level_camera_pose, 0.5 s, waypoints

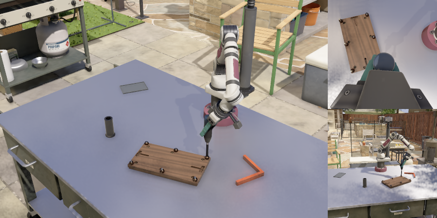R 144 951 1367, -36 87 35, 70 0 71, 34. Camera 1114, -2 52 85, 100 3 0
R536738592464587535570500571034

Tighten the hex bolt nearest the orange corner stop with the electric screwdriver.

R536737592464587535570500571000
